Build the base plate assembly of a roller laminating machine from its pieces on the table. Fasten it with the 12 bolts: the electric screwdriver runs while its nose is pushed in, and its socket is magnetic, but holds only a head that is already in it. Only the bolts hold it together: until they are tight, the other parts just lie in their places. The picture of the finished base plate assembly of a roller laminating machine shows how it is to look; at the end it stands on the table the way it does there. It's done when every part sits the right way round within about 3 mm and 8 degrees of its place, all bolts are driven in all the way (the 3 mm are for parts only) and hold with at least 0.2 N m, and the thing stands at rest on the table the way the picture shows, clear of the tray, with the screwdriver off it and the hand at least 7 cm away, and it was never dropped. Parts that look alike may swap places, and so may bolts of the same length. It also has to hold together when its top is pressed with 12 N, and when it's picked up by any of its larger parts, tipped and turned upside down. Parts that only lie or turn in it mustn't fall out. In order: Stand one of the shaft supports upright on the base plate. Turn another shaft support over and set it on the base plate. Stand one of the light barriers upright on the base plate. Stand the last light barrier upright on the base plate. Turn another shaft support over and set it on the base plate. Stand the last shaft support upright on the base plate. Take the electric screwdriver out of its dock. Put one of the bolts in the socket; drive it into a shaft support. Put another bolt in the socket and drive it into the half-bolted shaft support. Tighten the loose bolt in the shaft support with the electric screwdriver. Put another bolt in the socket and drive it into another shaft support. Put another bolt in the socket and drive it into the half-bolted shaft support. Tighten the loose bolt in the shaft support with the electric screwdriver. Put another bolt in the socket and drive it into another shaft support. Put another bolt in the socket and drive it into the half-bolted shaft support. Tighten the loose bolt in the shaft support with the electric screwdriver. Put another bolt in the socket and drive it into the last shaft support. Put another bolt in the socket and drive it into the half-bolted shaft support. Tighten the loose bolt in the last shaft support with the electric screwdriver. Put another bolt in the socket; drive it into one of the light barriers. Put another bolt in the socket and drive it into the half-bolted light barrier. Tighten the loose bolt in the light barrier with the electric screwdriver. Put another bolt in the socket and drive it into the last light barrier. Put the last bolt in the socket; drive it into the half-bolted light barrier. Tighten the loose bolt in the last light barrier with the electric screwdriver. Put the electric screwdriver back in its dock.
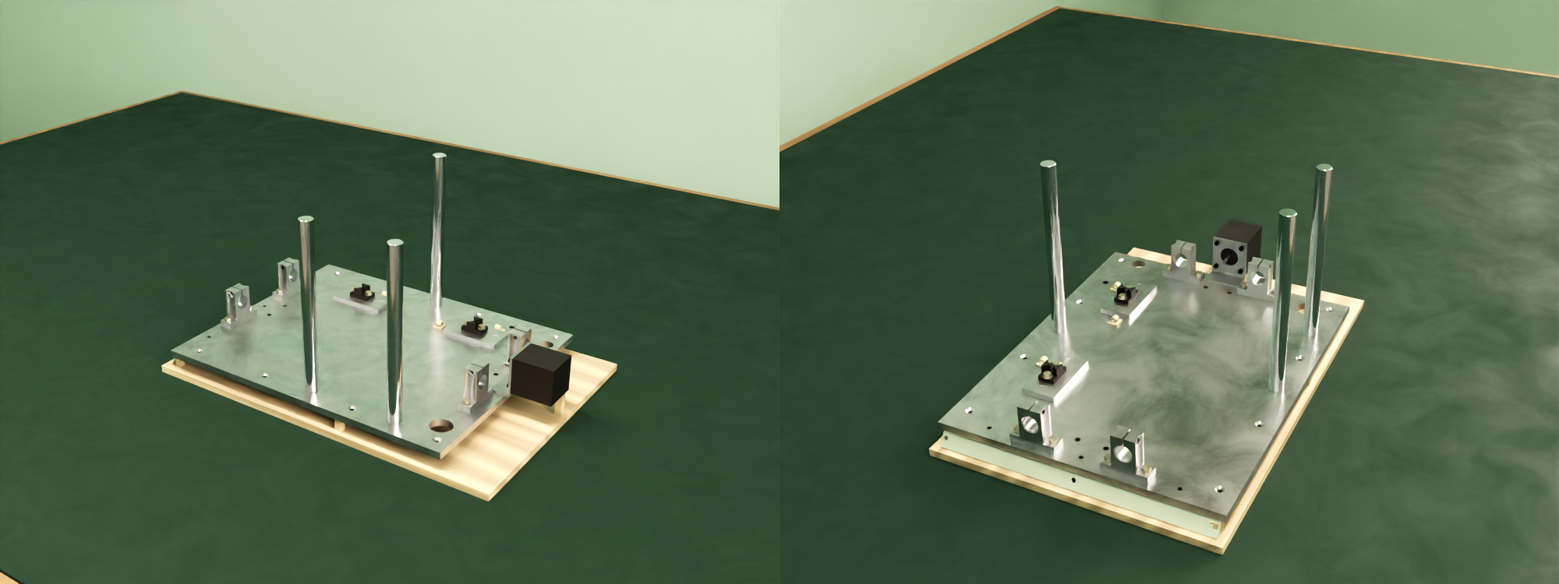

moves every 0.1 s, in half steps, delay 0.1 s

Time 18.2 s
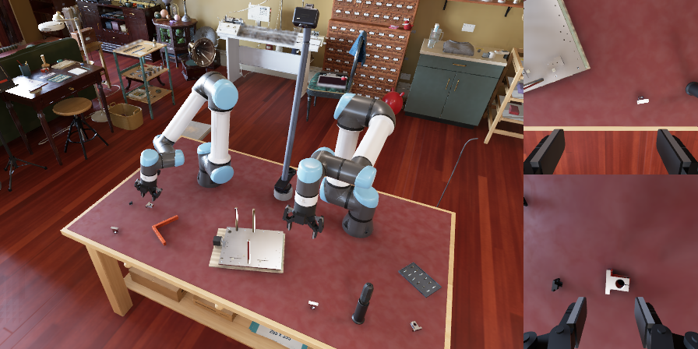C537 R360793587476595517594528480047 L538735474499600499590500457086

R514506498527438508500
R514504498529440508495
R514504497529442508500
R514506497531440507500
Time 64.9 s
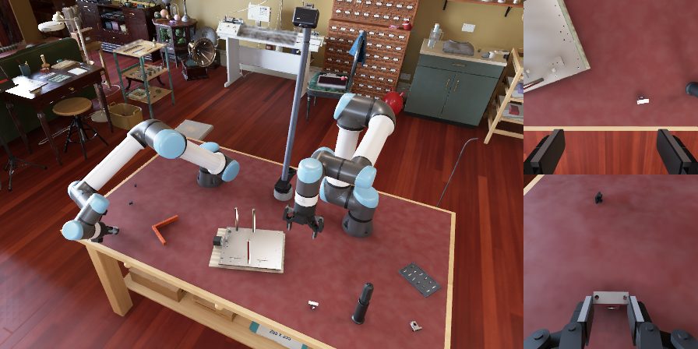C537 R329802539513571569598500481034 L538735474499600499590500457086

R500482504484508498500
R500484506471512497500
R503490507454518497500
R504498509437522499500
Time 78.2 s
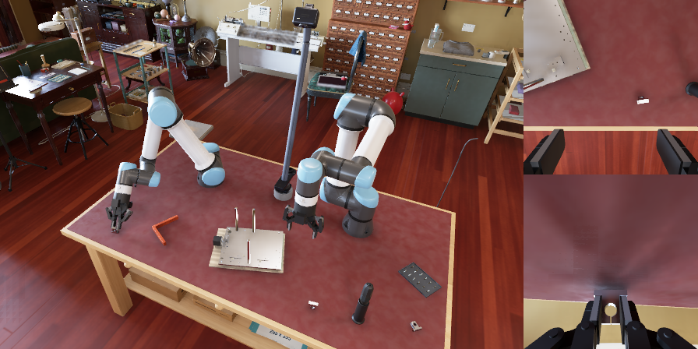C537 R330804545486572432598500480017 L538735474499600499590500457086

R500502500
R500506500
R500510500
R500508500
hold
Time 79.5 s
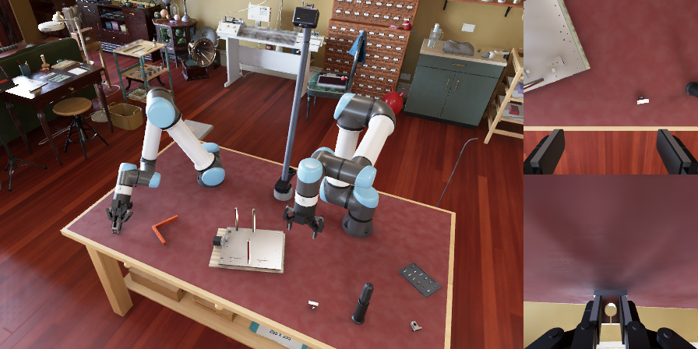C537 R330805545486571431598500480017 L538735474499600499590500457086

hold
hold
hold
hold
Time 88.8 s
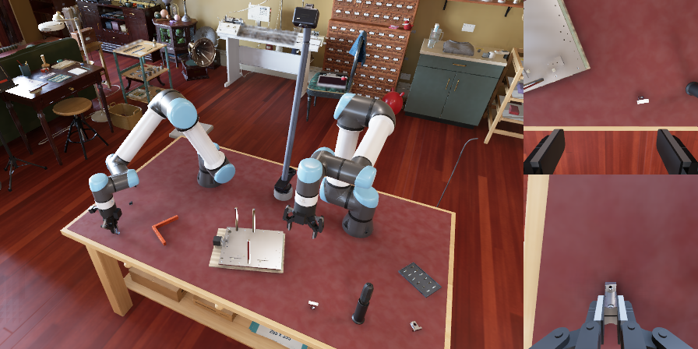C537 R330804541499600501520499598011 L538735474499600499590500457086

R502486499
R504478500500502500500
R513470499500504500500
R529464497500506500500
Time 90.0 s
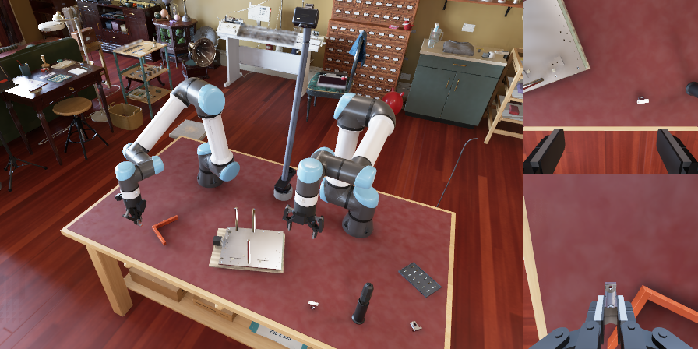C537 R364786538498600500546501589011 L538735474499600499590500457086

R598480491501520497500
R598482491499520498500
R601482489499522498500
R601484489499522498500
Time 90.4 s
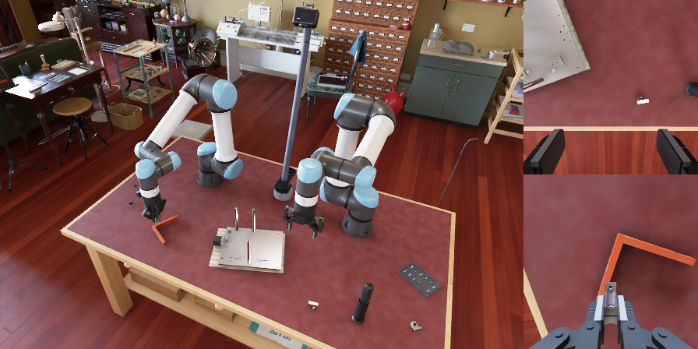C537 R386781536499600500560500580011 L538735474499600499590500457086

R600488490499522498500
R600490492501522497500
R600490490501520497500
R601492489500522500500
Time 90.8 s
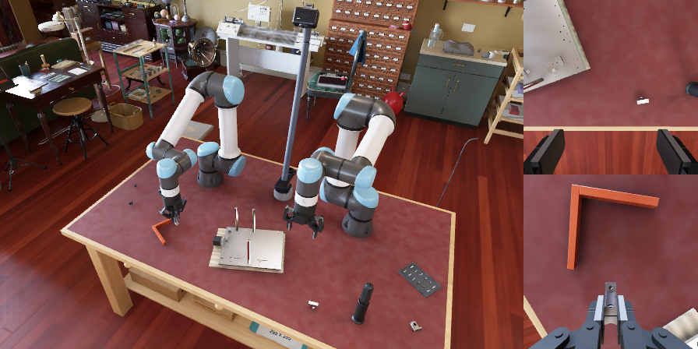C537 R409779534499600501573500569011 L538735474499600499590500457086

R601494489499522498500
R604494490499522498500
R602496491499520498500
R601500489499520498500
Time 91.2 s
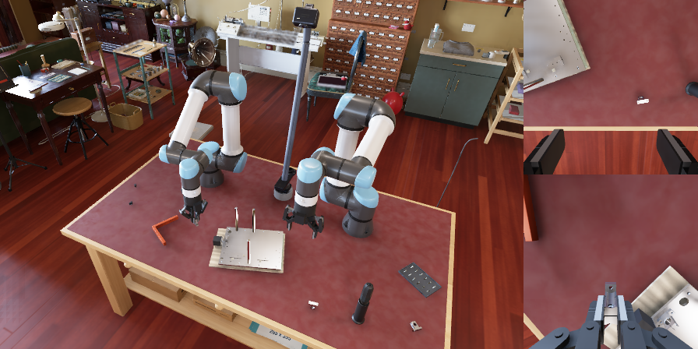C537 R431777532499600501583501556011 L538735474499600499590500457086

R600502490499522498500
R601502489499522498500
R601504489499522498500
R600506490501522497500
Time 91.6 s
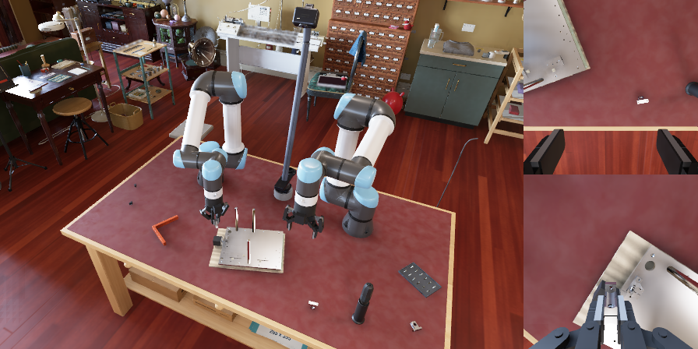C537 R453778530499600501591501541011 L538735474499600499590500457086

R601506489499522498500
R601508489499520498500
R600510490499520498500
R600512490499522498500
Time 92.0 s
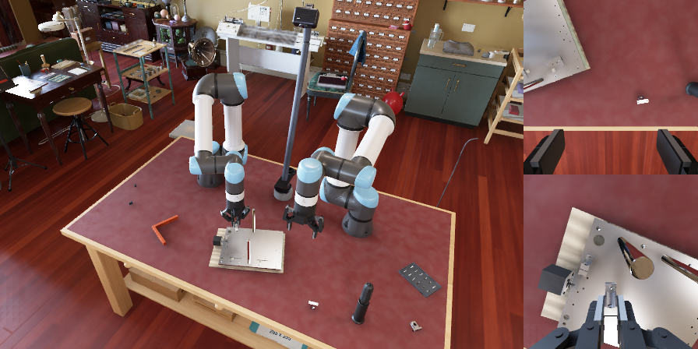C537 R476779528499600501597501526011 L538735474499600499590500457086

R599514488499522498500
R601516489499522498500
R597516489499520498500
R599518488499520498500
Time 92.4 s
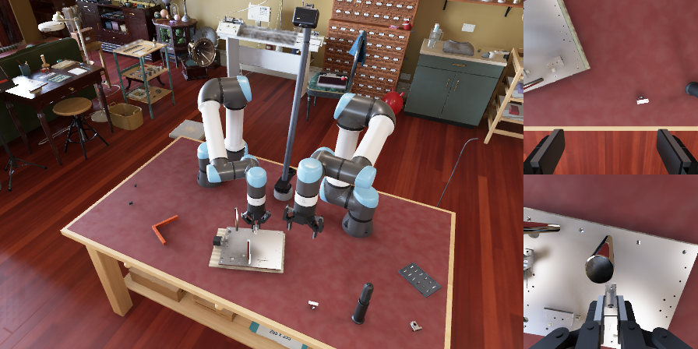C537 R498782526499600501600501509011 L538735474499600499590500457086

R595522490499520498500
R583524492499518498500
R571528493499516498500
R547532494499510498500
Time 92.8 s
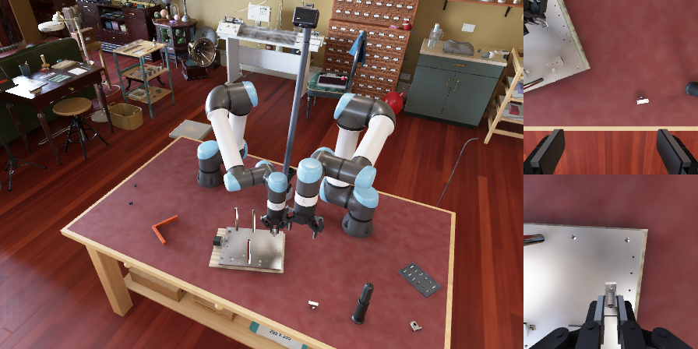C537 R518787524499600501600501494011 L538735474499600499590500457086

R528536495499506498500
R511532496
R504528499
R499518498
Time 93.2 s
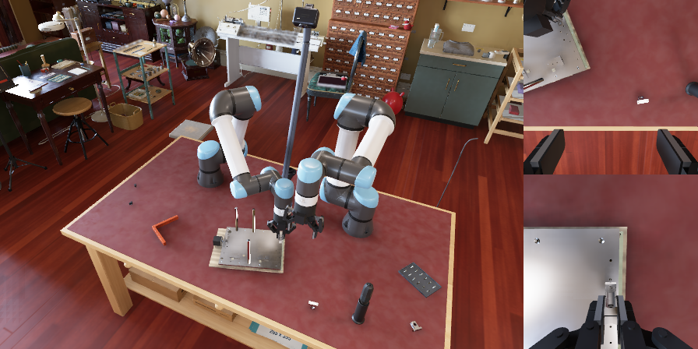C537 R524794523500600501599500490011 L538735474499600499590500457086

R498510501
R500504500
hold
hold
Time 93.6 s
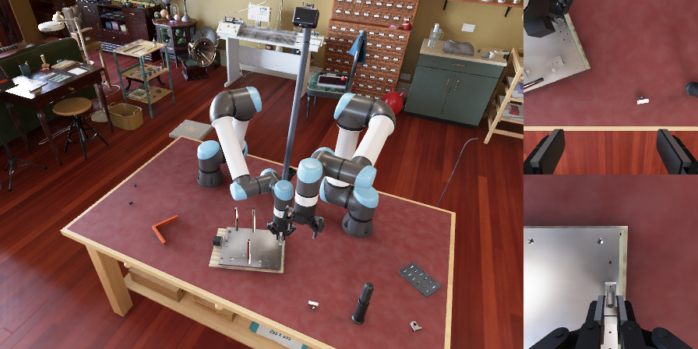C537 R524796523500600501599500490011 L538735474499600499590500457086

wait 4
R497502499
R497504499
R500506500
R500508500
R500508500
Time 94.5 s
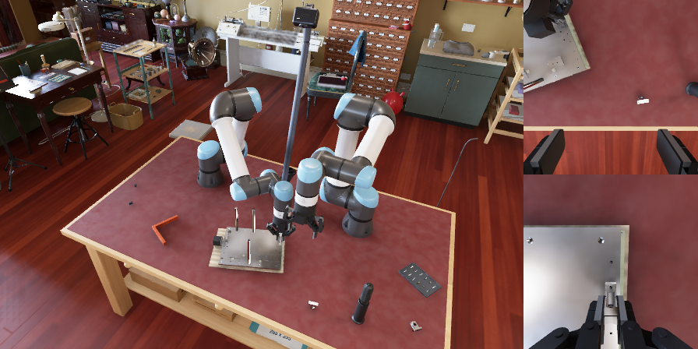C537 R524797523500600501599500490011 L538735474499600499590500457086

R500506500
hold
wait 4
R500502500500500500515
R500502500500500500511
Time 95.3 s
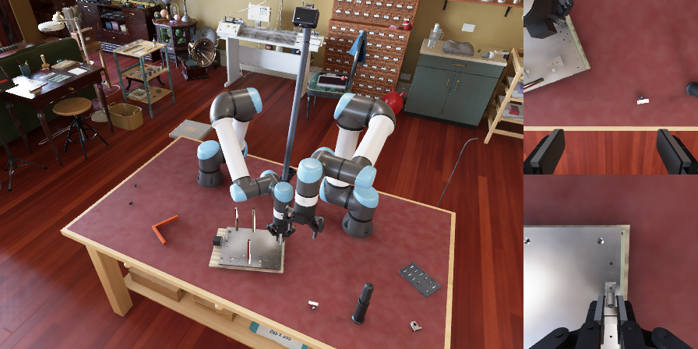C537 R524798523500600501599500490011 L538735474499600499590500457086

hold
hold
hold
hold
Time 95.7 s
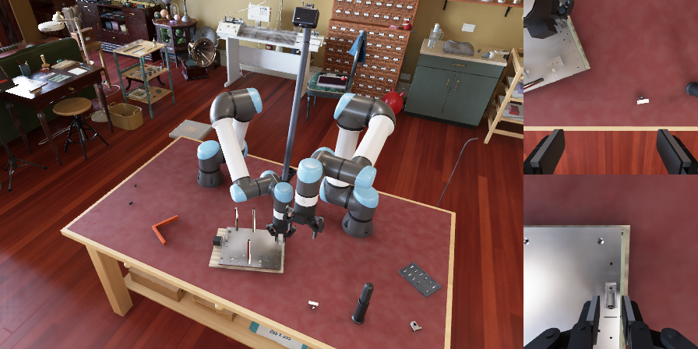C537 R524799523500600501599500490022 L538735474499600499590500457086

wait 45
R500496500
R500490500
R500478500
R498470501
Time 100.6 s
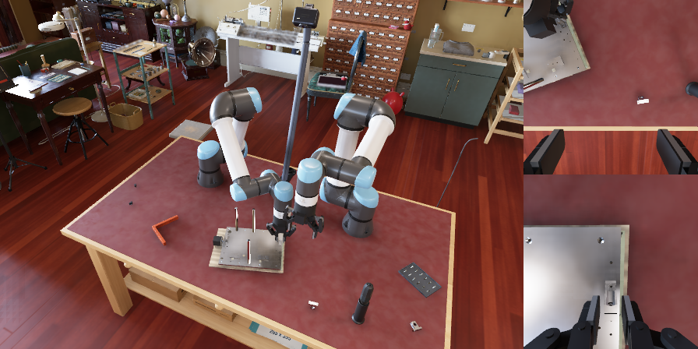C537 R524797523500600501599500490022 L538735474499600499590500457086

R496466500500502500500
R489462500500502500503
R472466500500506500500
R449476501500508500504
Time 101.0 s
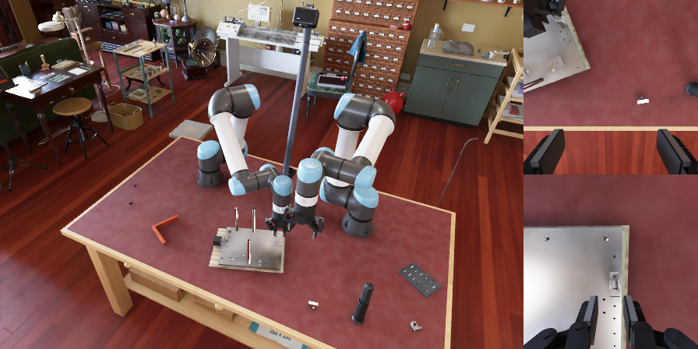C537 R522789523501600500599499489024 L538735474499600499590500457086

R427488501500512500500
R411496504501516502506
R401500506501516502500
R397502507500516500506
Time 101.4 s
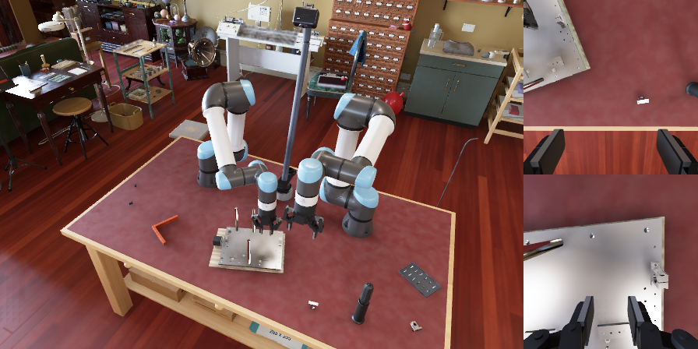C537 R505787524500600500598500478035 L538735474499600499590500457086

R400502508500518500500
R399502511501518502506
R399500513501516502500
R398500515501518502506
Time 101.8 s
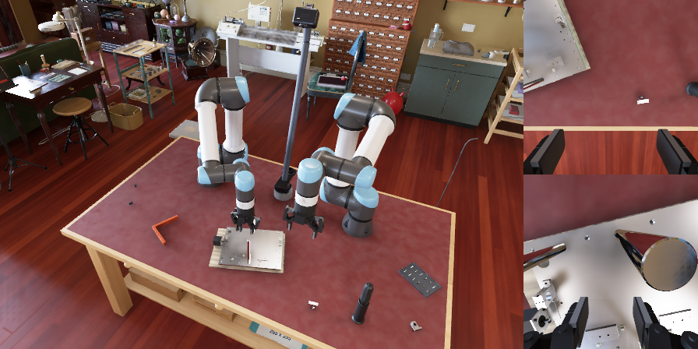C537 R482787526501600500594499466046 L538735474499600499590500457086

R401500516501518502500
R402500518501518502505
R401500521501516502500
R401502523501516502506
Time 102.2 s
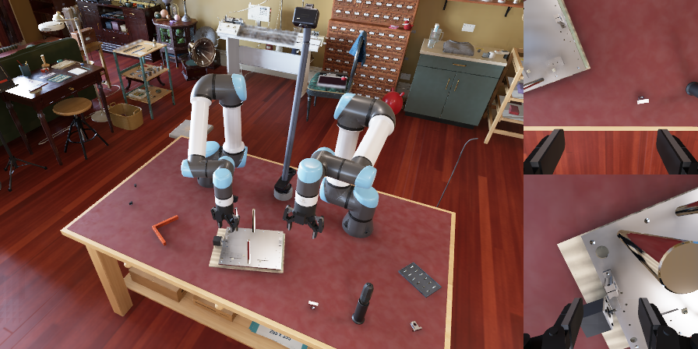C537 R460787530501600500589499454055 L538735474499600499590500457086

R399502523501518502500
R402502524501518502506
R402502529501518502500
R401502532501516502506
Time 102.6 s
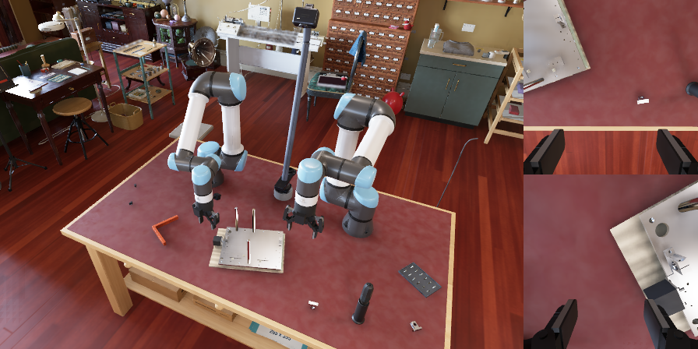C537 R438788535501600500582499442066 L538735474499600499590500457086

R401504533501516502500
R406506534501518502505
R404504534501518502500
R405502536503518501506
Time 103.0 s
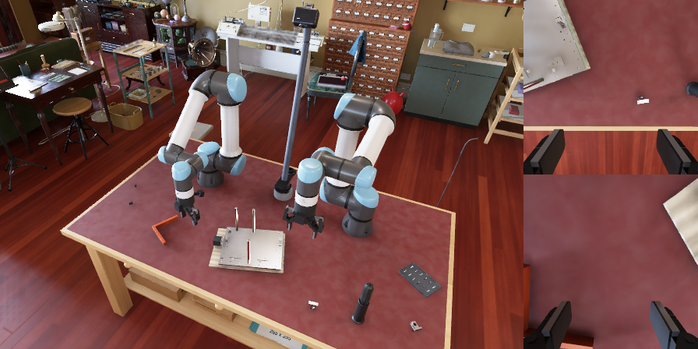C537 R416789543502600499573499432076 L538735474499600499590500457086

R405502536501518502500
R405502538501516502503
R407502542501516502500
R410502543501518502500
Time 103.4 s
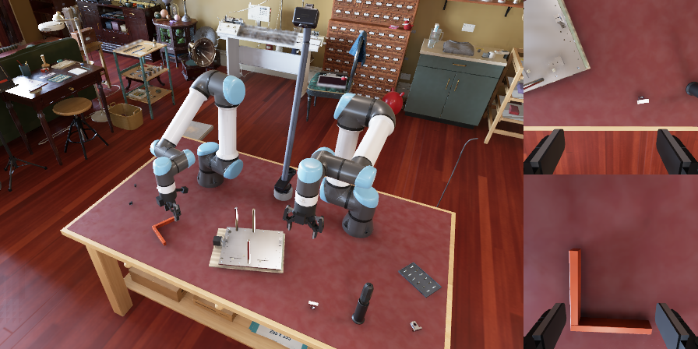C537 R395789552502600499564498423084 L538735474499600499590500457086

R408502544503518503500
R411502542503516503500
R410504545501516502500
R409506547501518502500
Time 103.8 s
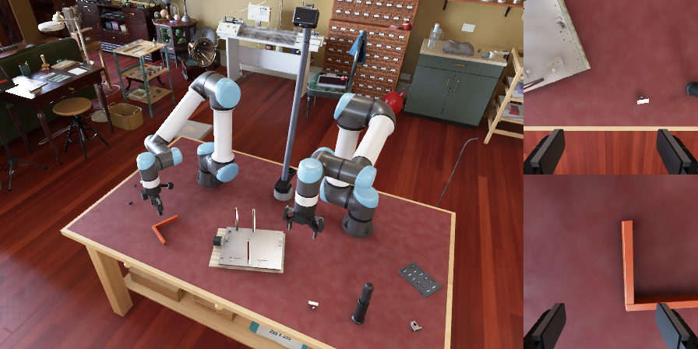C537 R376790562501600500553499415084 L538735474499600499590500457086

R408506550501518502500
R413504550501516502500
R412504555501516502500
R413504557503518501500
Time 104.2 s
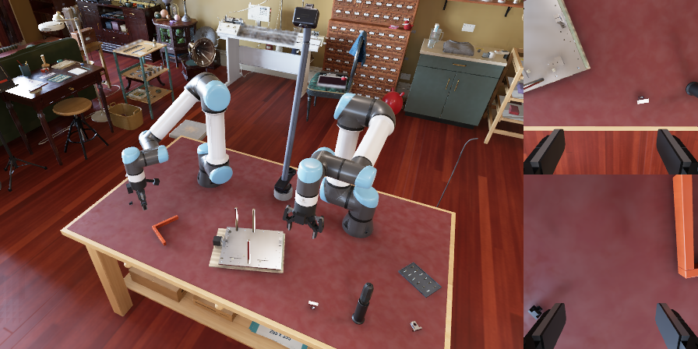C537 R356791573501600499542499409084 L538735474499600499590500457086

R416502558503518501500
R419504556501518502500
R428504551501514502500
R441504545503512501500
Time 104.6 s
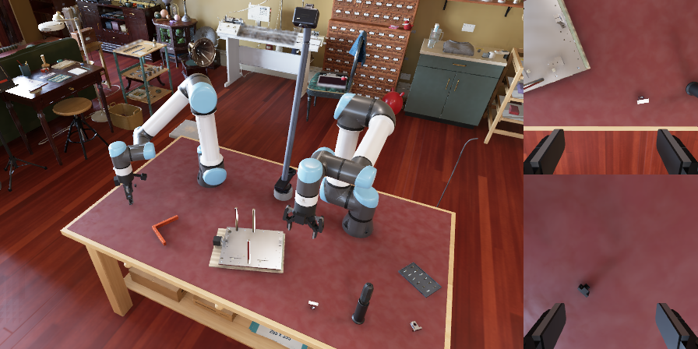C537 R338792586501600500529499404084 L538735474499600499590500457086

R459502532501510502500
R475502519501506502500
R486500508
hold
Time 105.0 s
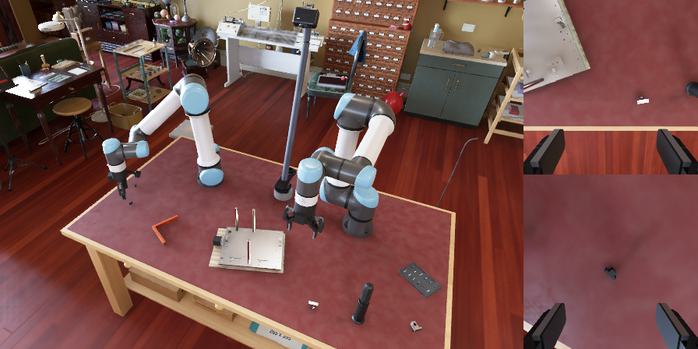C537 R330792592501600500523500403084 L538735474499600499590500457086

hold
hold
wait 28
R500500500500496500500
R502500499503490501500
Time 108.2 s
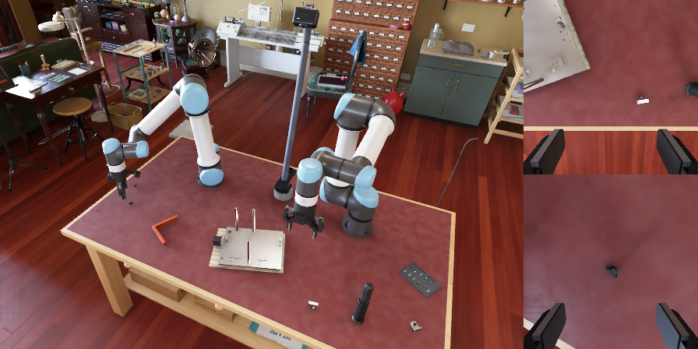C537 R329792592500600500523500403084 L538735474499600499590500457086

R506502498506478504492
R509502496509464507500
R514502497515450509482
R516502496519440510500
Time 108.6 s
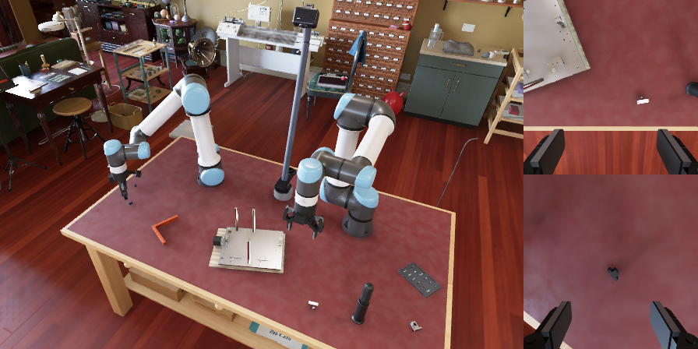C537 R330792592497600504539505408076 L538735474499600499590500457086

R515504494521434509491
R515502494523432508500
R517502493526432507490
R515504494526434507500
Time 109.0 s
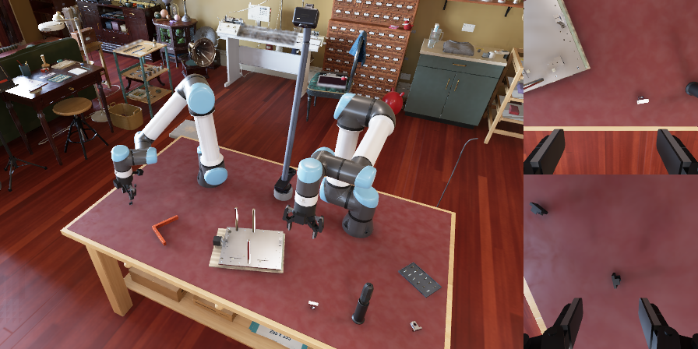C537 R334793590486598516577521440056 L538735474499600499590500457086

R517506493527432504490
R515504494529434503500
R515504494532434504493
R515508494536434503500
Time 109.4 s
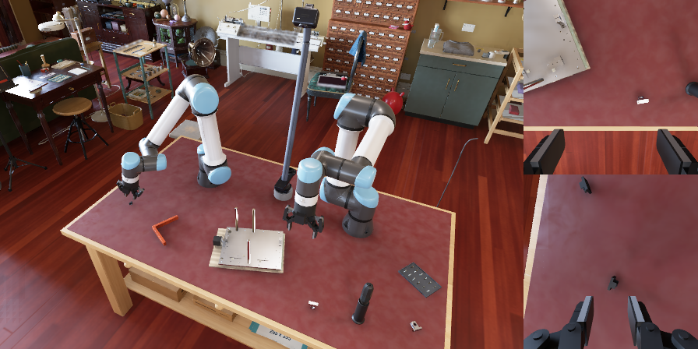C537 R337793589472593525595531491035 L538735474499600499590500457086

R515508494536438503497
R515508494538440502500
R515508494539440501500
R515508494541442501500
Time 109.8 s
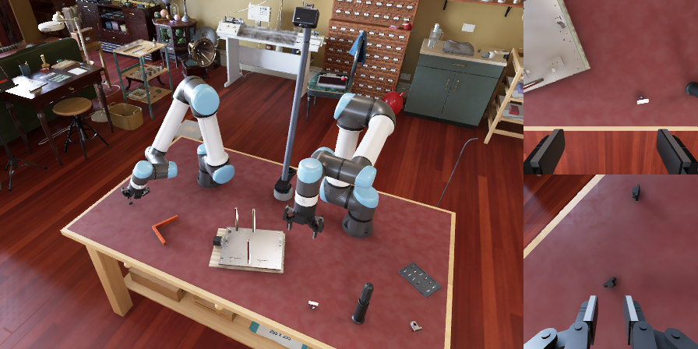C537 R341795587456584532585527545026 L538735474499600499590500457086

R511510496540446499500
R504512499537454500500
R499518503529466501500
R493520503518478501500
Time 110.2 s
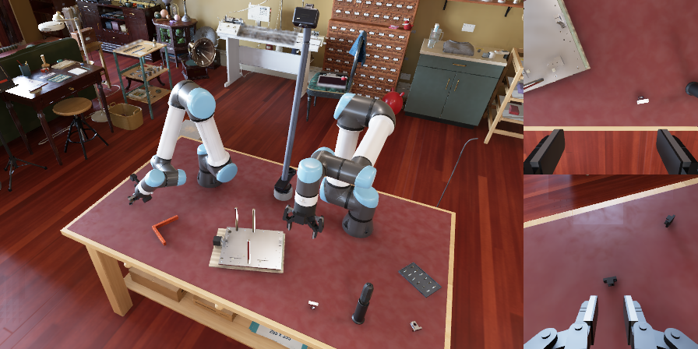C537 R343797586442574535559508580026 L538735474499600499590500457086

R489518504511488500500
R491514506
R495508504
hold
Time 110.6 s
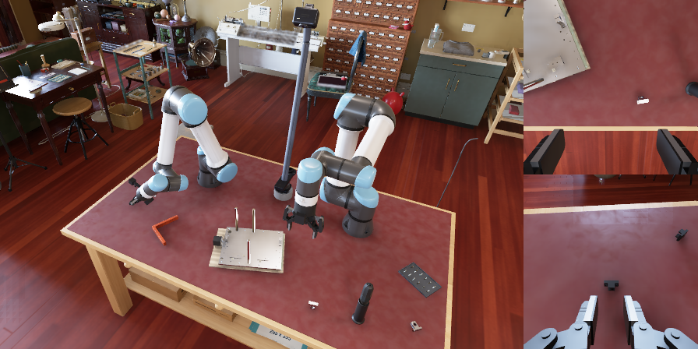C537 R341800587439571535550500587026 L538735474499600499590500457086

hold
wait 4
R498500501
hold
hold
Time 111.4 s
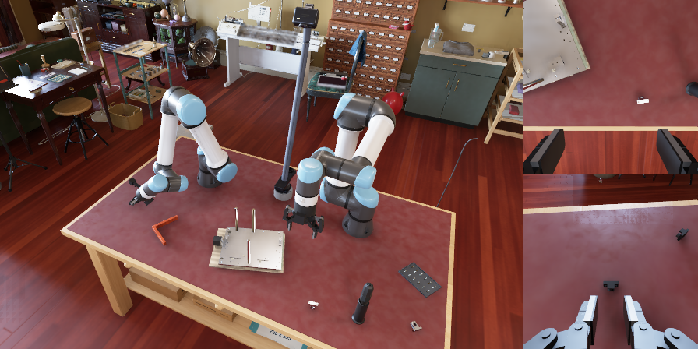C537 R341801588439571535550500587026 L538735474499600499590500457086

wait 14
R496504501
R493508503500498500500
R490514506
R487516510
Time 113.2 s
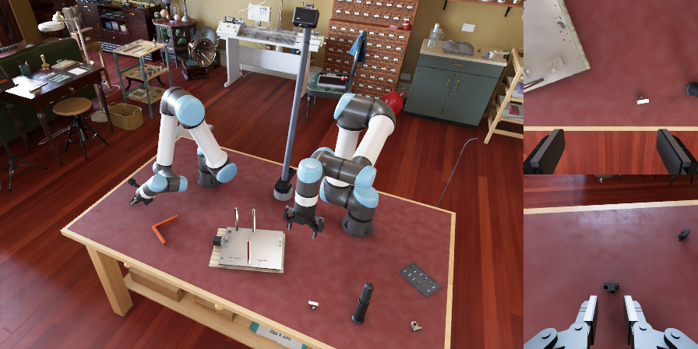C537 R340802588438571535550500587026 L538735474499600499590500457086

R485518510
R488514507
R491512506
R494506502500500500483
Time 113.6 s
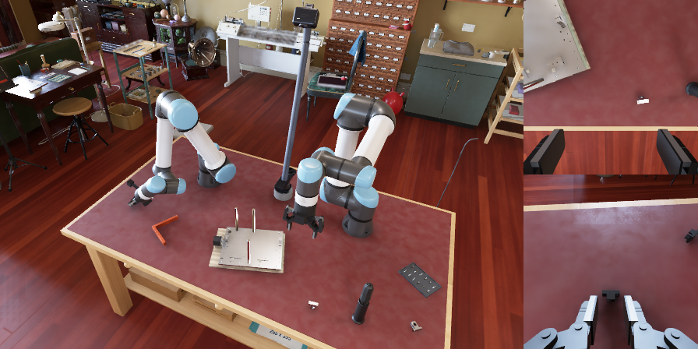C537 R337805590438571535549500587026 L538735474499600499590500457086

hold
hold
R500500500
R500500500500500500497
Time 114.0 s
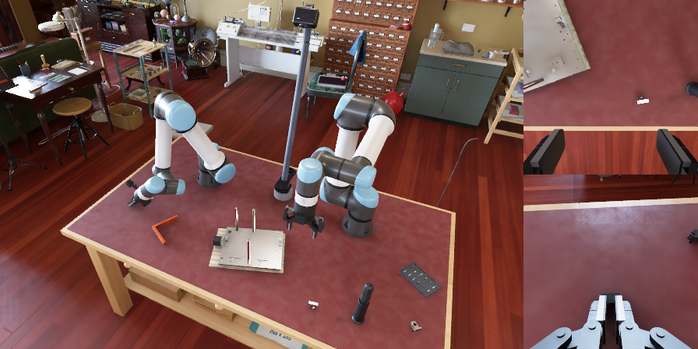C537 R336806590438571535549500587008 L538735474499600499590500457086

hold
hold
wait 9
R500496500
R500492500
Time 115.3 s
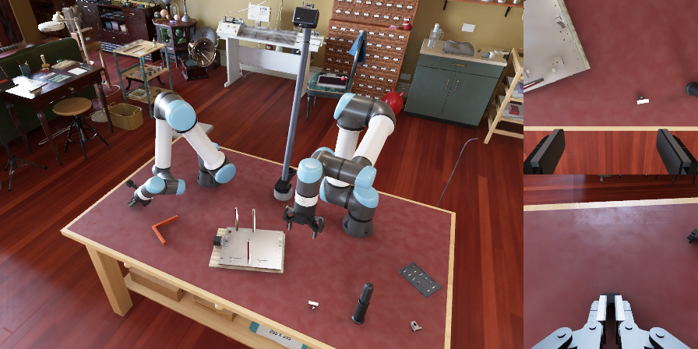C537 R336806590438571535549500587007 L538735474499600499590500457086

R498486501501500497500
R498482501501498491500
R496482501500498478500
R494484502498498464500
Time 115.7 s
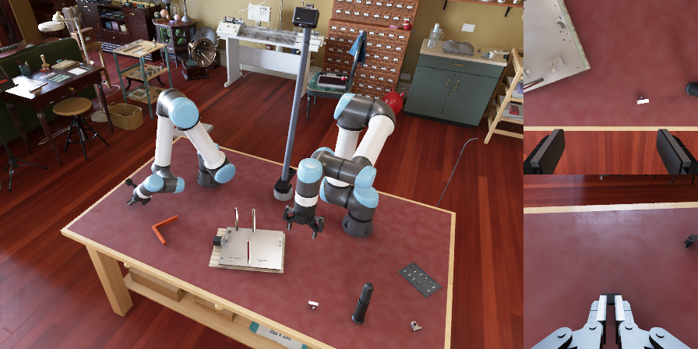C537 R336803590440572535549498587007 L538735474499600499590500457086

R493488505495496444500
R494496507491496430500
R494498507484498422500
R494498507474500420500
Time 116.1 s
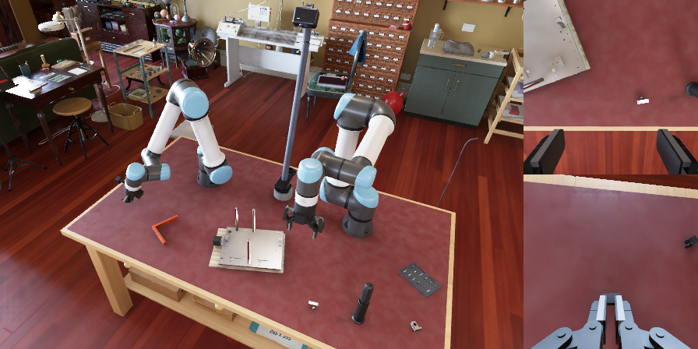C537 R334802591471590531543483589007 L538735474499600499591500457086

R493496505466506425500
R493496505460512428500
R491498504455516432500
R489500504450522436500
